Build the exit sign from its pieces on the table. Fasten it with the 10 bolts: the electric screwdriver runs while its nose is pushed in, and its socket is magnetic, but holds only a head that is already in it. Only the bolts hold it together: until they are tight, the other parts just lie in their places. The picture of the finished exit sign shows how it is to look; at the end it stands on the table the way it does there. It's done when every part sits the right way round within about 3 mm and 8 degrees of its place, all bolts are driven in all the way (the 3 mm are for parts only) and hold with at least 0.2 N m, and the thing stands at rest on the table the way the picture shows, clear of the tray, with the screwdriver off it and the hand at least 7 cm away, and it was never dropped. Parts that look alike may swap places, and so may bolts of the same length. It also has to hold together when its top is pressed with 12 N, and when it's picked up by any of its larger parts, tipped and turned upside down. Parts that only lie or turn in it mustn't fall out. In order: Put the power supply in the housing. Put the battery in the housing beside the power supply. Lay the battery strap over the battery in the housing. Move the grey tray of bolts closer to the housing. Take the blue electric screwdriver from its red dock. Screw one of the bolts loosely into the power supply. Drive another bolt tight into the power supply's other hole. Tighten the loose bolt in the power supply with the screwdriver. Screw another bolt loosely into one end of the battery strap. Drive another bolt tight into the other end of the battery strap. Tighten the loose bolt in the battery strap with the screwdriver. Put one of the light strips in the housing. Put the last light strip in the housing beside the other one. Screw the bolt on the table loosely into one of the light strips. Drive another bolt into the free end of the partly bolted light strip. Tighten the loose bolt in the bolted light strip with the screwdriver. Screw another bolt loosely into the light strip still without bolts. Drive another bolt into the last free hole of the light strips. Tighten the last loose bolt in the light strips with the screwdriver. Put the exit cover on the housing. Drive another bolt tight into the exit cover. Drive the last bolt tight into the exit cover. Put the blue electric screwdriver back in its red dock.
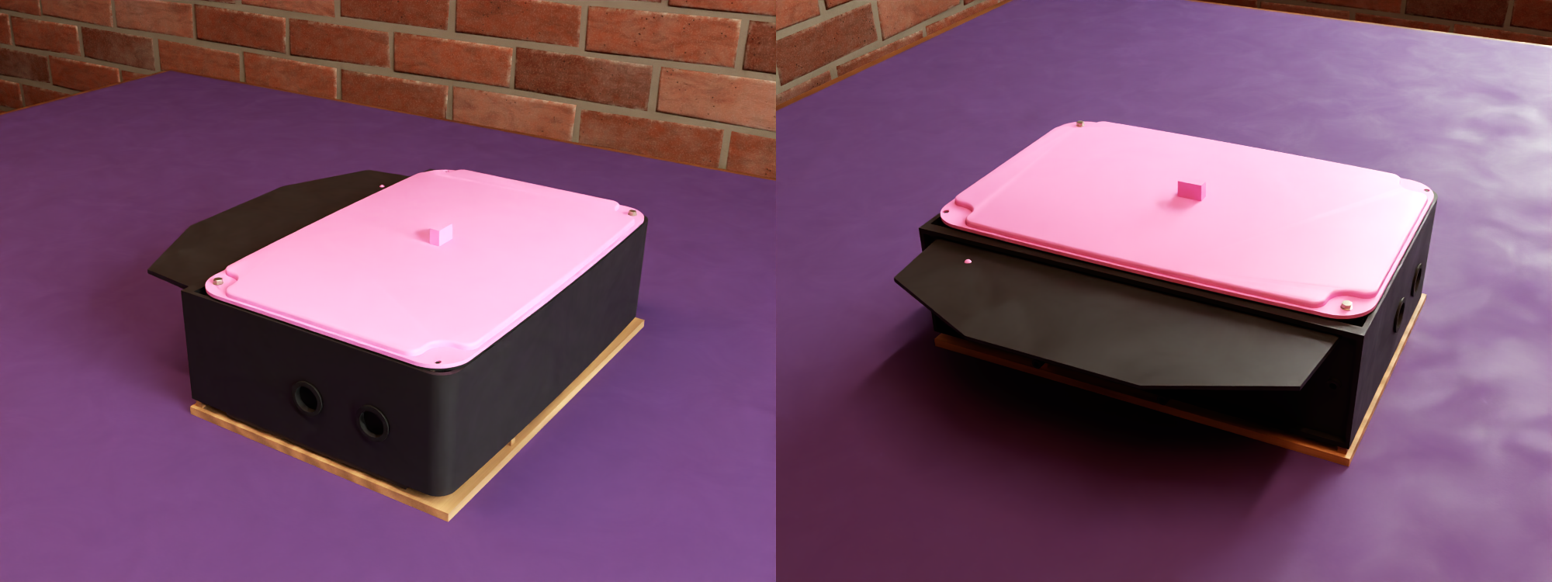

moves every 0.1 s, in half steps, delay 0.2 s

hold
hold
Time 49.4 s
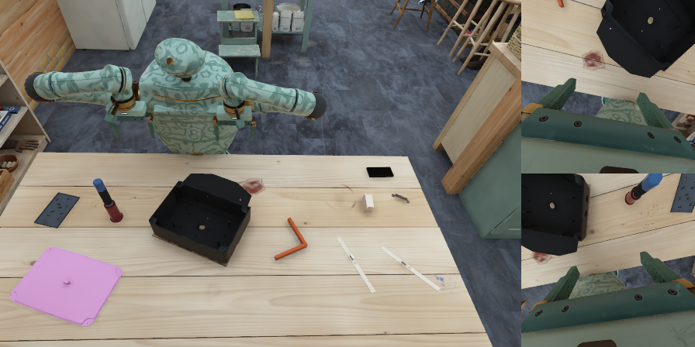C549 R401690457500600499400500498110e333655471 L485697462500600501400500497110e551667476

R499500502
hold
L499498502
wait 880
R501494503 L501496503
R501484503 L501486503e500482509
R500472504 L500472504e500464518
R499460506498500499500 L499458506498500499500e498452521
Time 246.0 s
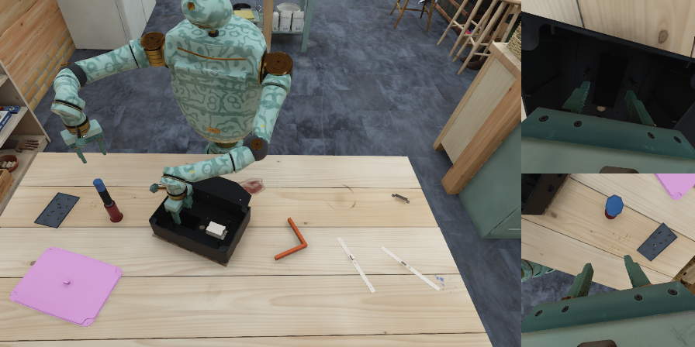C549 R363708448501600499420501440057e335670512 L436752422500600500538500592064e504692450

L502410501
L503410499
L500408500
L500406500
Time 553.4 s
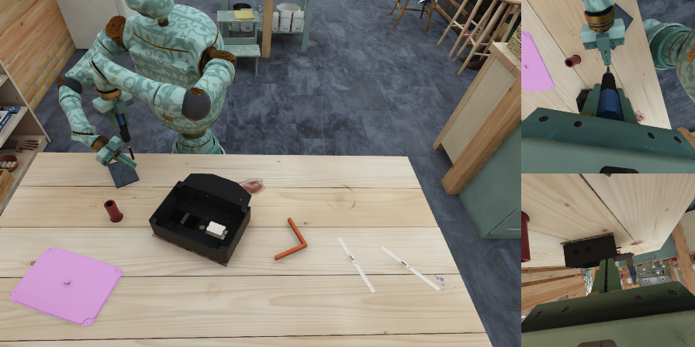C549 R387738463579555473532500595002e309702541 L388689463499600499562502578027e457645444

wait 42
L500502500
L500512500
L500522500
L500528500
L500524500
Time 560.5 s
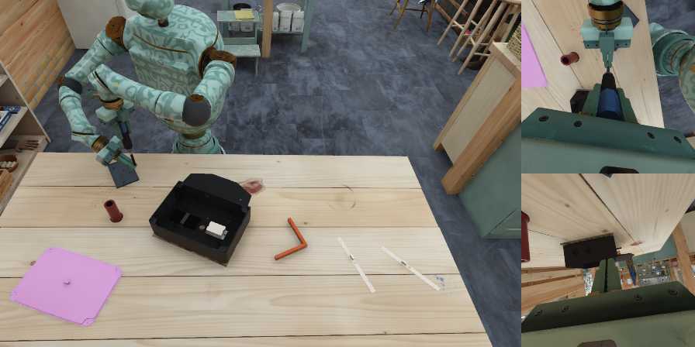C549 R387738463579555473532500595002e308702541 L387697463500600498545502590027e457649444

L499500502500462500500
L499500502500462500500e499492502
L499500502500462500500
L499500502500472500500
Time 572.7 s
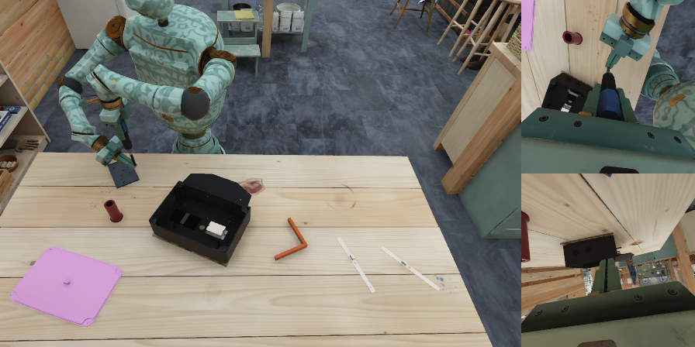C549 R387738463579555473532500595002e309702541 L387698462501600499508501600027e457645444

R501500503
hold
L501490503
L502482501500498500500
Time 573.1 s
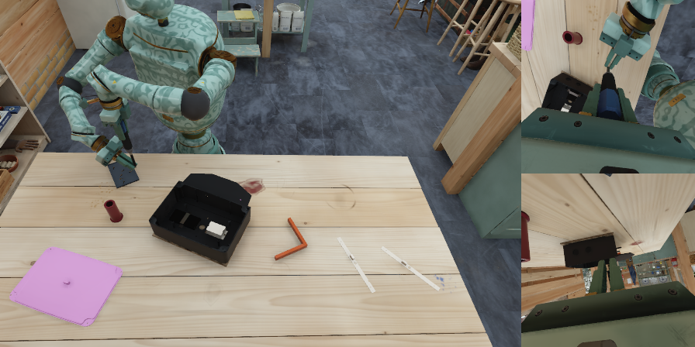C549 R387738463579555473532500595008e309702541 L387698462501600499508501600027e457645444

R491492505 L517482493499492502500
R478484509499500502500 L536486482499484502500
R464488518493496514500 L555496469500474500500
R455498524484490532500 L570508461500466500500
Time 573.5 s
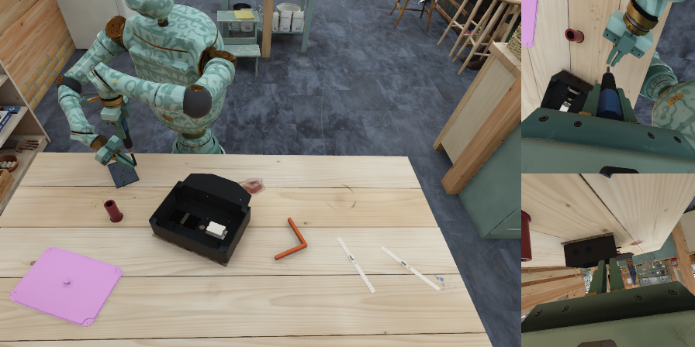C549 R385736464579555473532500595008e307701542 L391695460500600498502502600027e461643444

R456510525477486547500 L578516456500464500500
R467524526475480555500 L580518450502462501500
R472530524478476558500 L579516452500462500500
R471530523482474560500 L578516454500462500500
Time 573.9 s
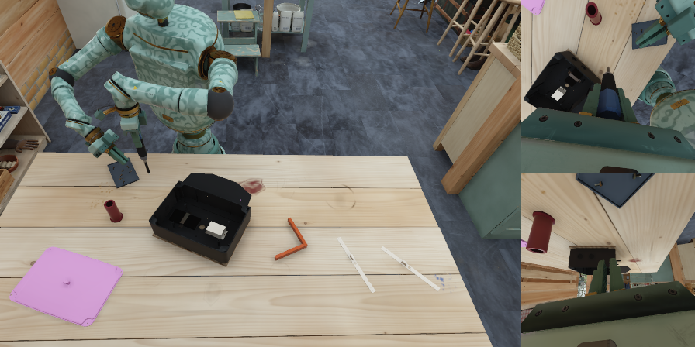C549 R376738469561573470518523595008e301694545 L407698450500600499475501597027e479644444

R471528523484470559500 L578514454500462500500
R470526525488468561500 L582516451501462498500
R470526525492468561500 L582520451501462498500
R470526525497466561500 L580524455500464500500
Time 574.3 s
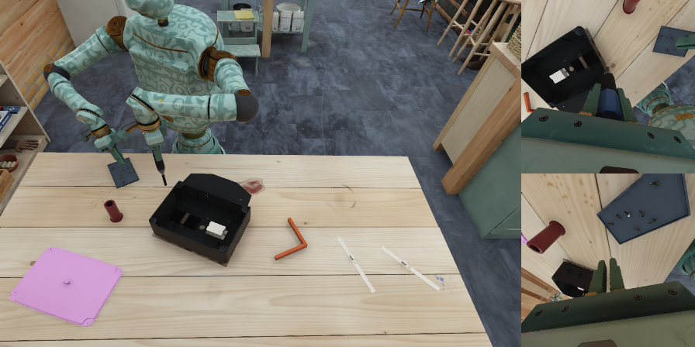C549 R368746475525592470479535591008e301689541 L427703438501600500445501583027e497648447

R471528528502466559500 L570540463500468500500
R471528528507466559500 L556558472500474500500
R470540525509468554500 L533562483500486500500
R473552523510472547500 L513550495500496500500
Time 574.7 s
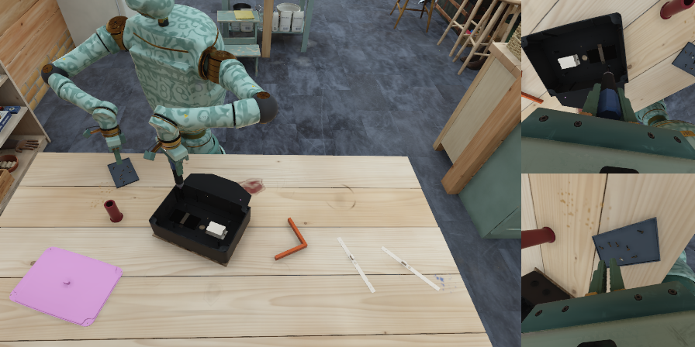C549 R362752481491596474444516581008e305685532 L441714430500600500428500569027e509654452

R483552516509482531500 L502528501
R494538508505492513500 L499508502
R500522504
R501508503
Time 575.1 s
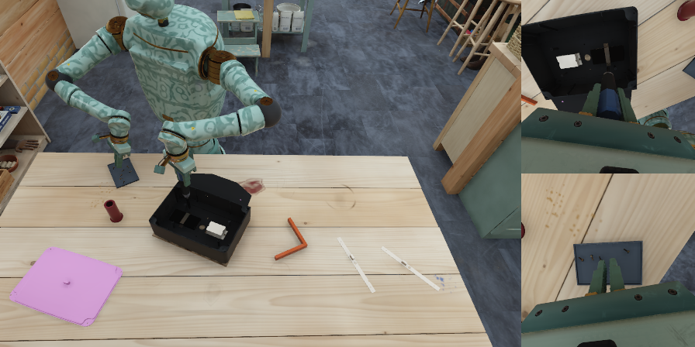C549 R359762483475594477433501575008e310688527 L442720430500600500427500569027e510657453

hold
hold
hold
hold
hold
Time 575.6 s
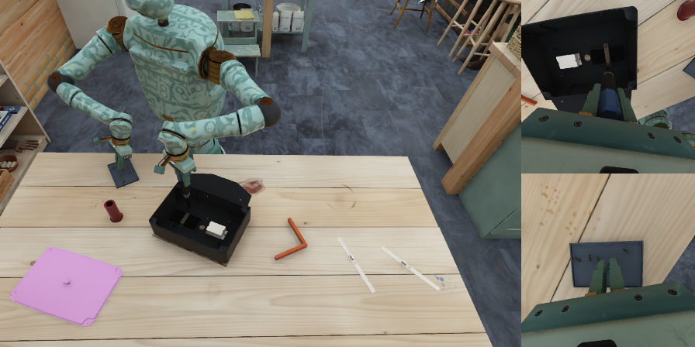C549 R359763484475594477433501574008e311689528 L442720430500600500428500569027e510657453

hold
hold
hold
hold
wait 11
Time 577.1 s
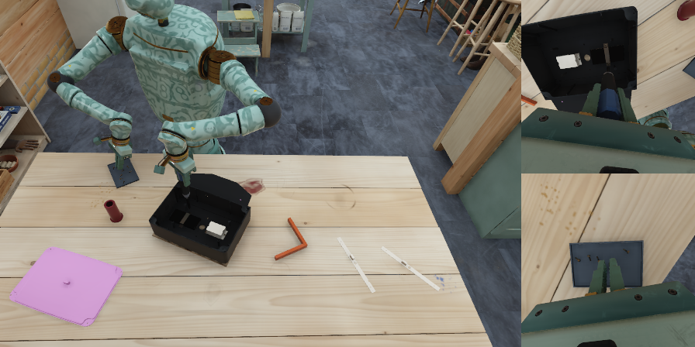C549 R359763484475594477433501574008e311689528 L442720430500600500428500569027e510657453

hold
hold
hold
hold
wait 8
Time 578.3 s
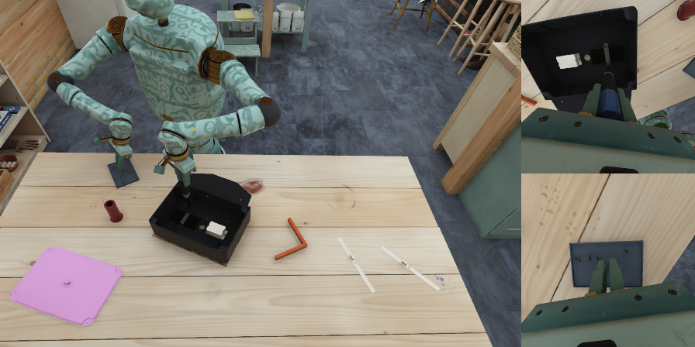C549 R359763484475594477433501574008e311689528 L442720430500600500428500569027e510657453

hold
hold
hold
hold
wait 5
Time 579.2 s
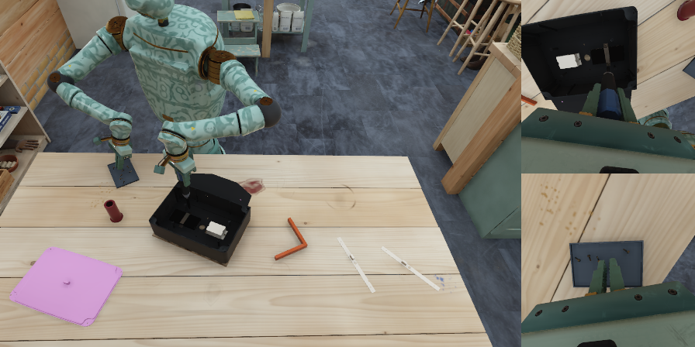C549 R359763484475594477433501574008e311689528 L442720430500600500428500569027e510657453

hold
hold
hold
hold
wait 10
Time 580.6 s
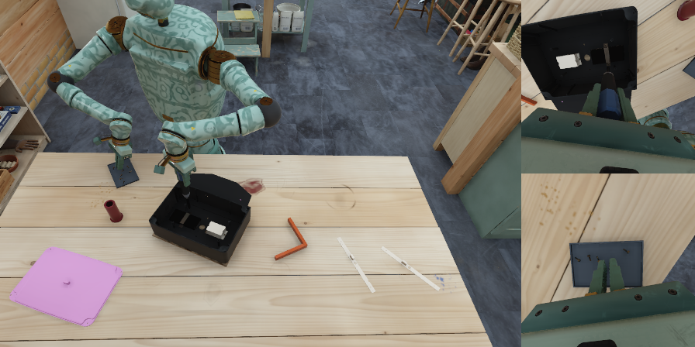C549 R359763484475594477433501574008e311689528 L442720430500600500428500569027e510657453

hold
hold
hold
hold
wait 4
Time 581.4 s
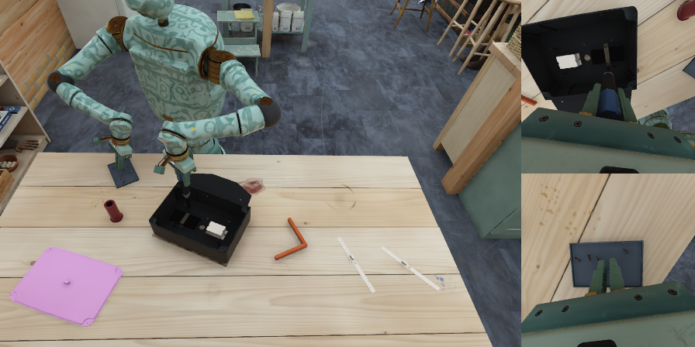C549 R359763484475594477433501574008e311689528 L442720430500600500428500569027e510657453

hold
hold
hold
hold
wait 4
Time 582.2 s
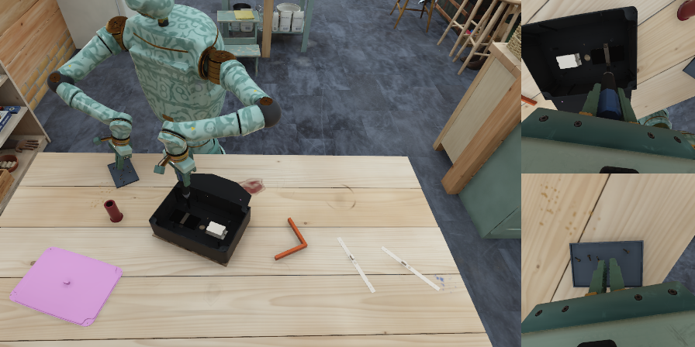C549 R359763484475594477433501574008e311689528 L442720430500600500428500569027e510657453

hold
hold
hold
hold
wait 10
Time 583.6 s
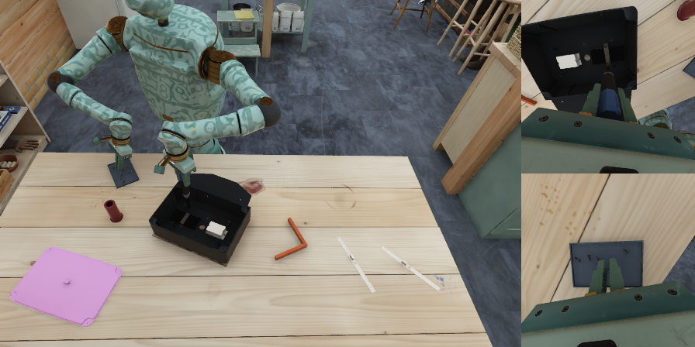C549 R359763484475594477433501574008e311689528 L442720430500600500428500569027e510657453

hold
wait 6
L499502502
L498512499
L499520497
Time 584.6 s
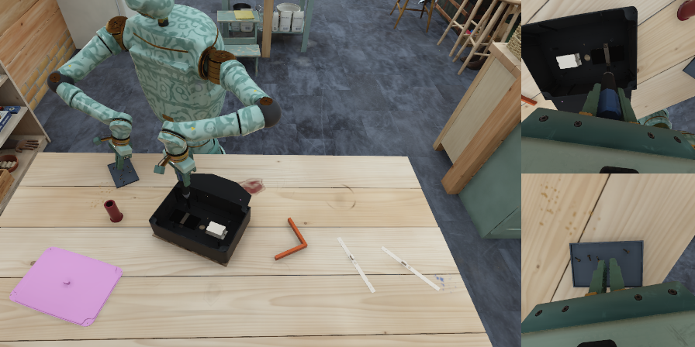C549 R359763484475594477433501574008e311689528 L442720430500600500427500569027e510657453

L499520497
L500516500
L500510500
L497506501
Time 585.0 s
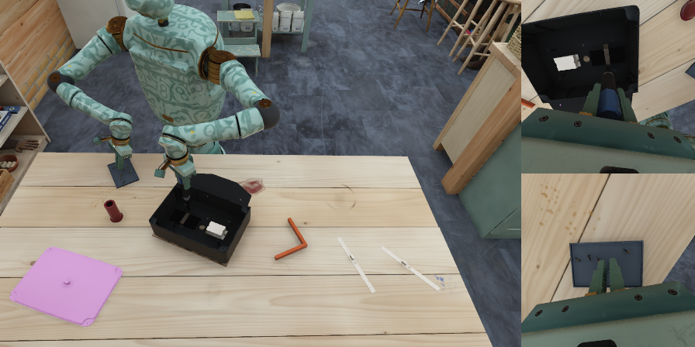C549 R359763483475594477433501574008e311689528 L441724429500600500427500569027e509659452

L497504501
hold
L502498501
hold
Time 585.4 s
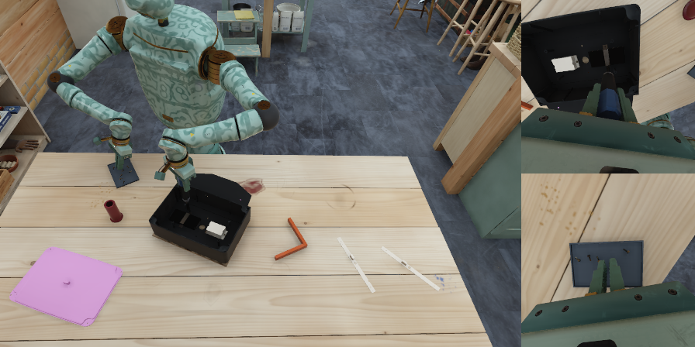C549 R359763484475594477433501574008e311689528 L441726429500600500428500569027e509660452

hold
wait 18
L499500502
L499502502
L500504500
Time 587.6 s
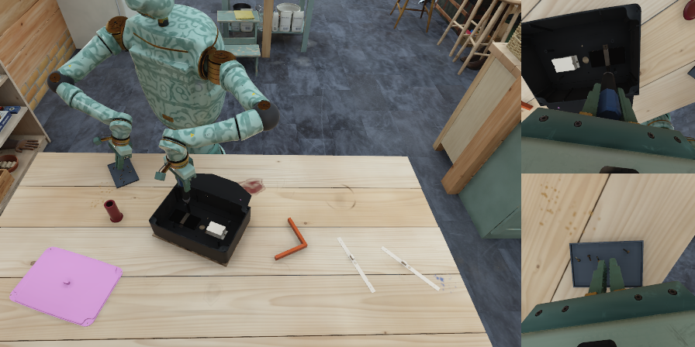C549 R359763484475594477433501574008e311689528 L441726429500600500427500569027e509660452

L500502500
L497500501
hold
L496500500
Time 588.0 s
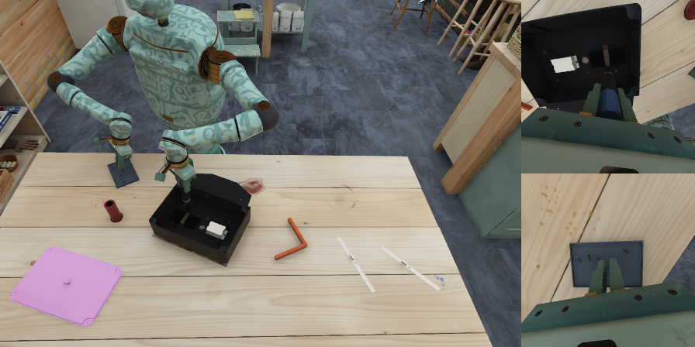C549 R359763484475594477433501574008e311689528 L441727429501600500427500569027e509660452

L496502500
L497500501
hold
hold
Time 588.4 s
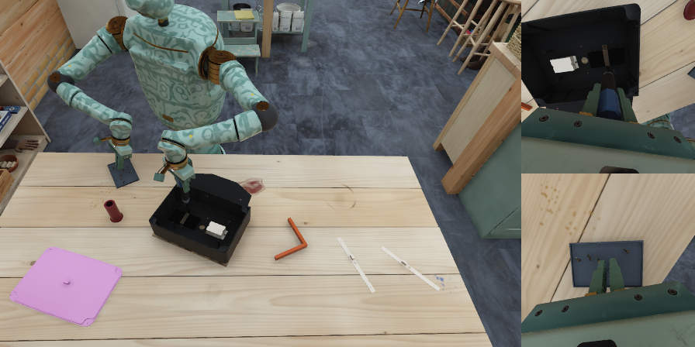C549 R359763484475594477433501574008e311689528 L440727429501600500427501569027e508660451

hold
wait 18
L499502502
L502506501
L502508501
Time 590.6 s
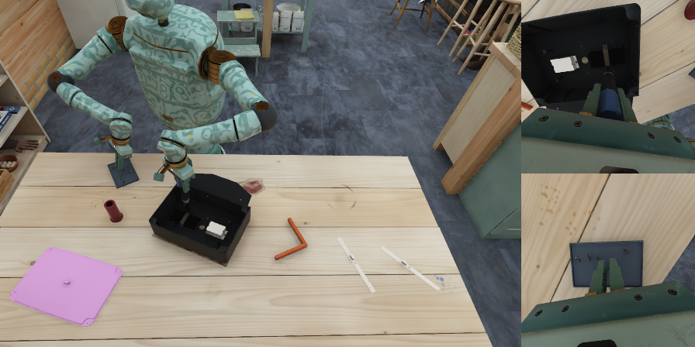C549 R359763484475594477433501574008e311689528 L440727429501600500428501569027e508660451

L502510501
L502510501
hold
hold
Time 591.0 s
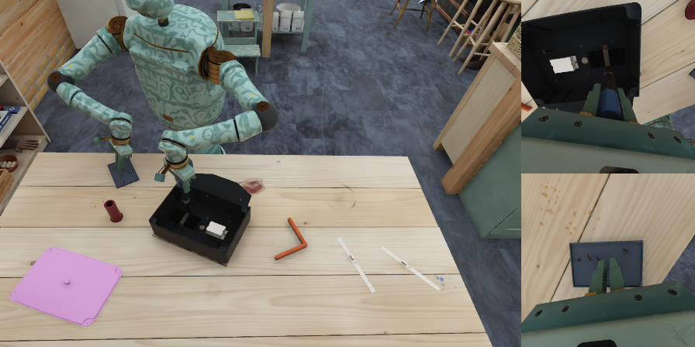C549 R359763484475594477433501574008e311689528 L441728429501600500428500569027e508661452

hold
hold
hold
hold
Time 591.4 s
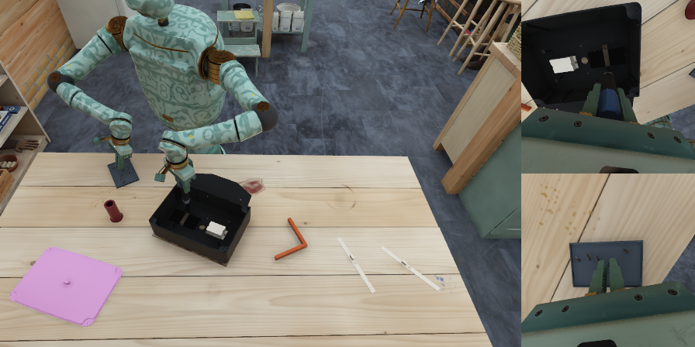C549 R359763484475594477433501574008e311689528 L441728429500600500428500569027e508661452

hold
hold
hold
L500506500
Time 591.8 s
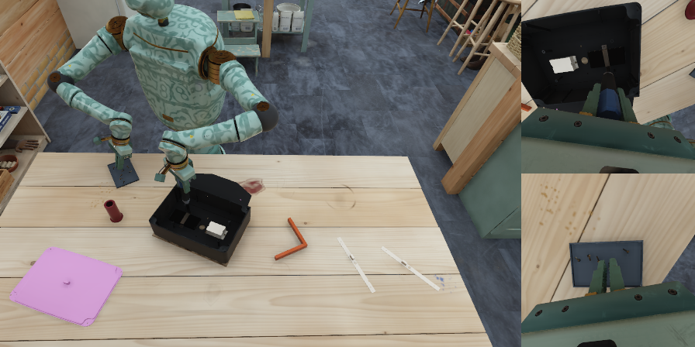C549 R359763484475594477433501574008e311689528 L441728429500600500428500569027e508661452

hold
L500504500
L500500500
L502498501
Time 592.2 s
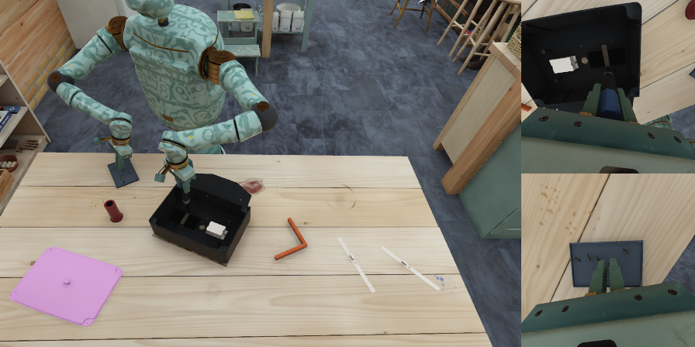C549 R359763484475594477433501574008e311689528 L441728429501600500427500569027e508661452

L502498501
L500498500
hold
hold
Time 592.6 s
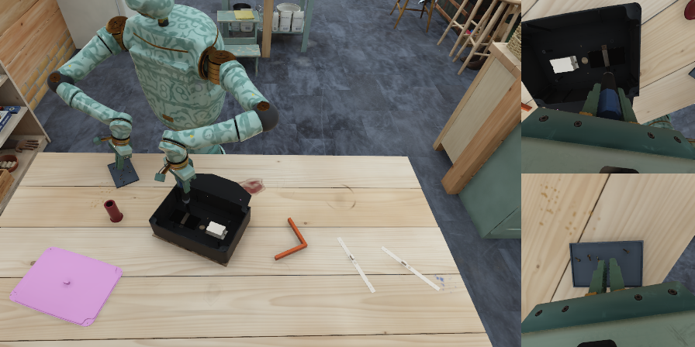C549 R359763484475594477433501574008e311689528 L441728429500600500428500569027e508661452

hold
hold
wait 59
R500502500
R500512500
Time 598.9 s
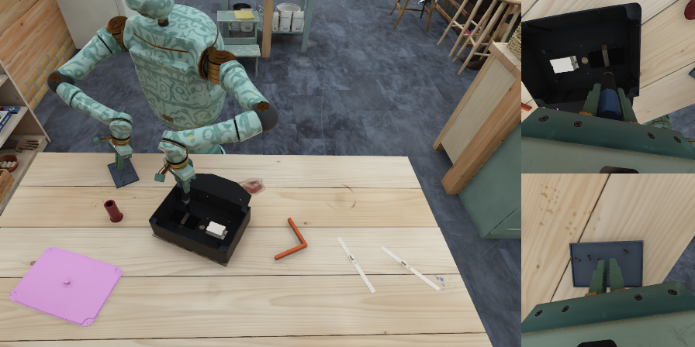C549 R359763484475594477433501574008e311689528 L441728429500600500427500569027e508661452

R498520499
R497524501
R499522502
R502516501
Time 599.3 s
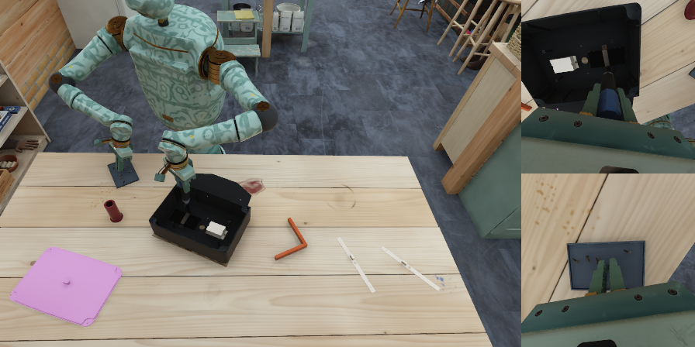C549 R358767483475594477433501575008e311691528 L441728429500600500427500569027e508661452

R500508500
hold
hold
R500502500500500500493
hold
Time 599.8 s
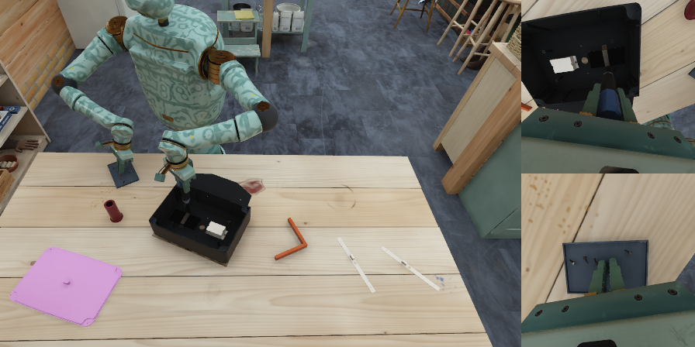C549 R359769483475594477433501574008e312692528 L441728429500600500427500569027e508661452

hold
hold
hold
hold
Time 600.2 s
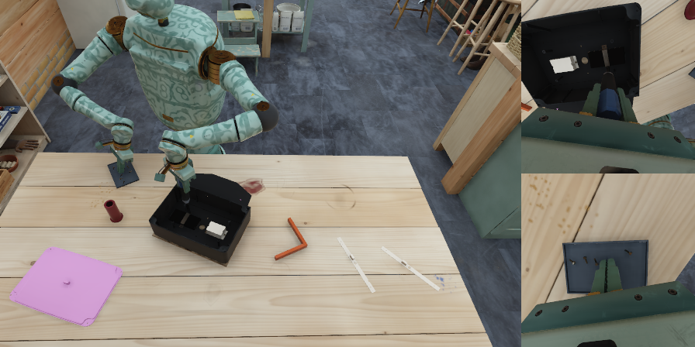C549 R359769483475594477433501574002e312692528 L441728429500600500427500569027e508661452

hold
hold
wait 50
R500496500 L500496500
R502484501500502500500 L499488502
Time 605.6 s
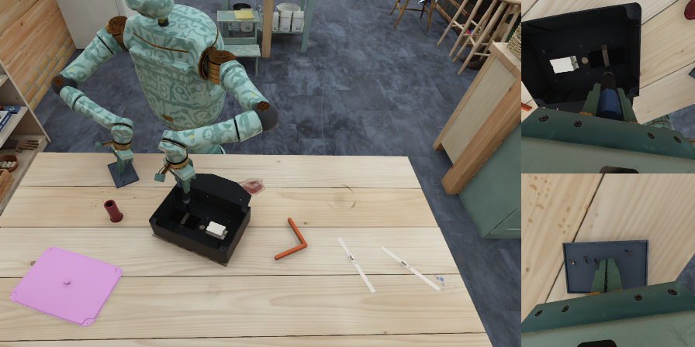C549 R359769483475594477433501574002e312692528 L441728429500600500427500569027e508661452

R506472492495508491500e492480498 L499474502
R513464473488520474500 L499452502
R519462458482532460500 L499432502
R519466452481536453500 L497416501
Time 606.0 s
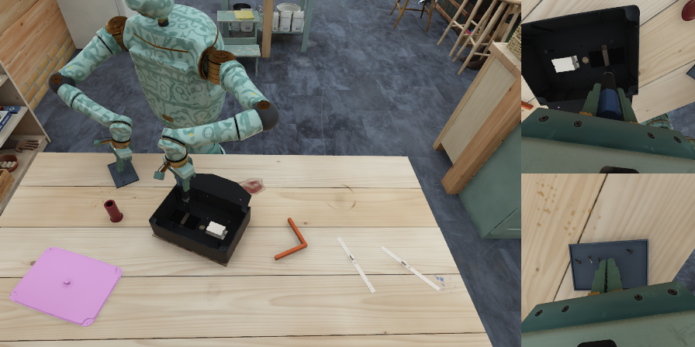C549 R361763479485595474443513581002e310689529 L441721429500600500427500569027e509658452

R520468450483538449500 L487412503500506500500
R520468450486538446500 L462422508500526500500
R519468447490538444500 L435440510501548498500
R518470446494536444500 L416458512501564498500
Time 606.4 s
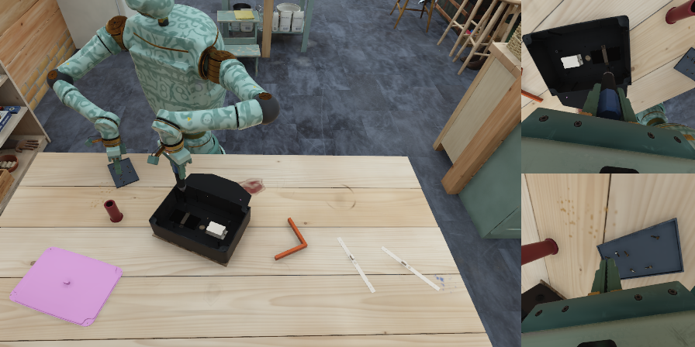C549 R365756469508593465473536589002e306691535 L437705430500600500434500575027e506651451

R518470449499534444500 L406472514500572500500
R520468450501534443500 L405476516500572500500
R520466450504532442500 L406476514502572501500
R519464452507530441500 L404476513502574501500
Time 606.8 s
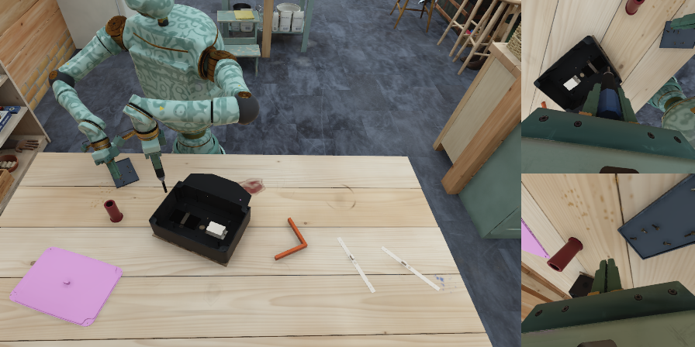C549 R369750457536583457514540590002e306695539 L417698433501600501480500598027e488648445

R519464452511528441500 L405476511501574503500
R522464451514524440500 L404476513501572503500
R520466454516520445500 L406478514501572503500
R514474467513516455500 L406478514501572503500
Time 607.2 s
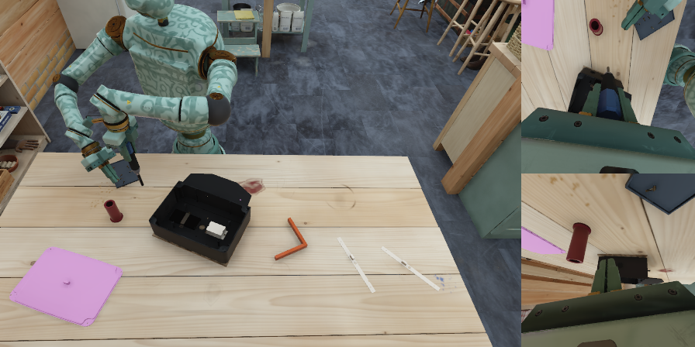C549 R373741445562563454549515586002e309699537 L393693436501600502542498591027e467648443

R508482479509510469500 L412480512502568501500e403516515
R504490491504504487500 L429486509500554500500
L453490506499534502500
R502498501 L481492502499516502500
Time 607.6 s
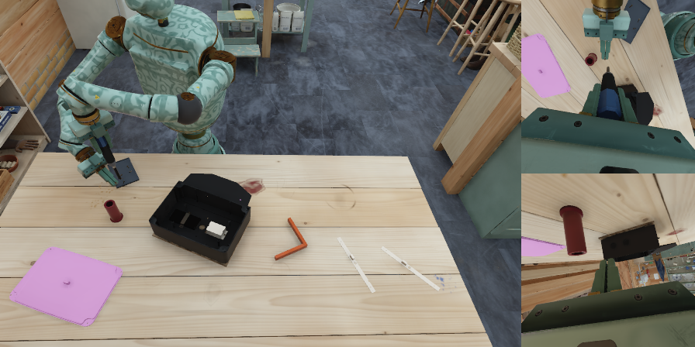C549 R374738441570553453556500583002e313703535 L375690439502600503578497563027e446651446

L498496499499504502500
hold
L502498501
hold
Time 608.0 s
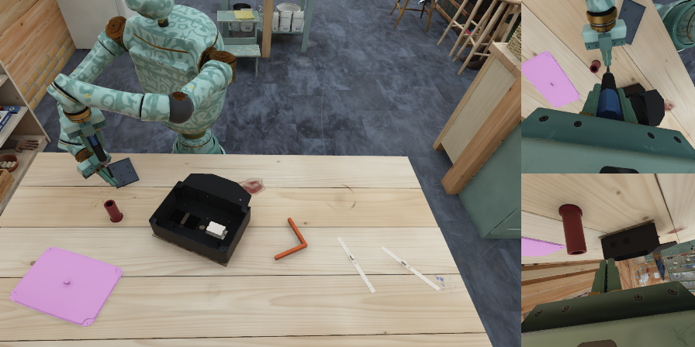C549 R375738441570553453556500583002e313702535 L374689439501600503580498559027e444651447

hold
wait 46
L499502502
L499510502
L501518503
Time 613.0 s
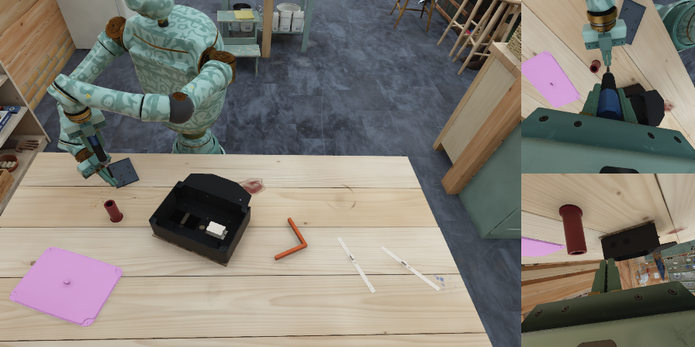C549 R375738441570553453556500583002e313702535 L374689439501600503580498560027e444651447

L502524501
L502526501
L500516500
L501508503
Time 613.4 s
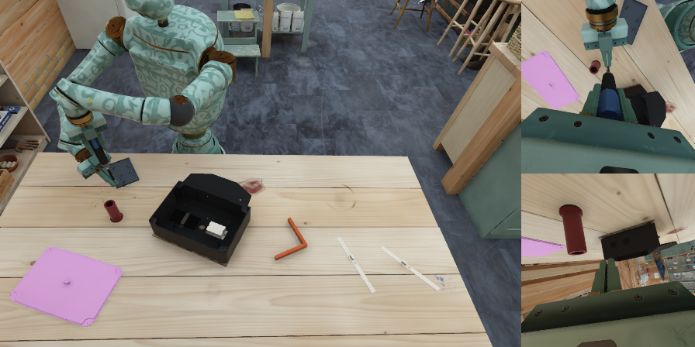C549 R375738441570553453556500583002e313702535 L374695439501600502580498560027e444655446

L501502503
L500500500500508500500
L499500502500522500500
L499500502500534500500
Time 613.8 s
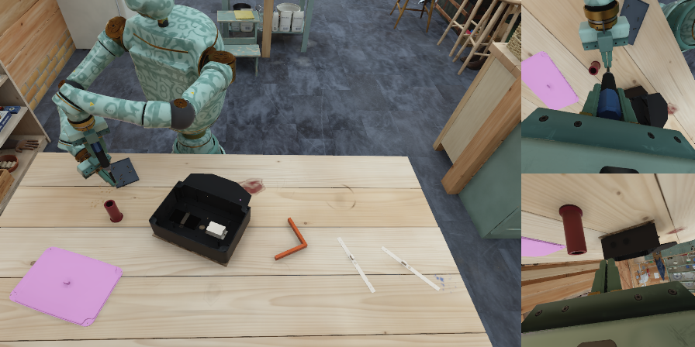C549 R375738441570553453556500583002e313702535 L373697439501600503582498558027e444656446

L499500502500538500500
L501500503500538500500
L501500503500538500500
L501500503500540500500
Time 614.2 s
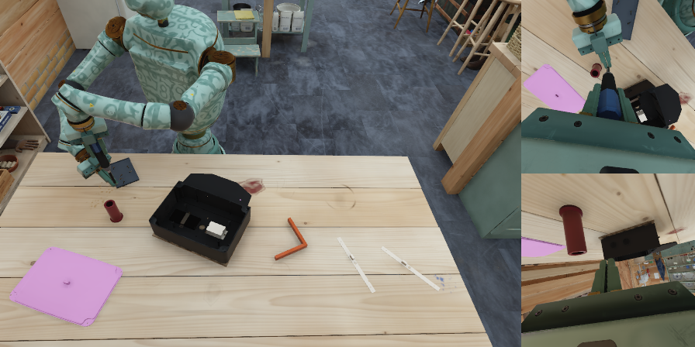C549 R375738441570554453556500583002e313702535 L373697439502600502593498537027e443659446

L500500504500538500500
L501500503500522500500
L501500503500492500500
L502500501500470500500
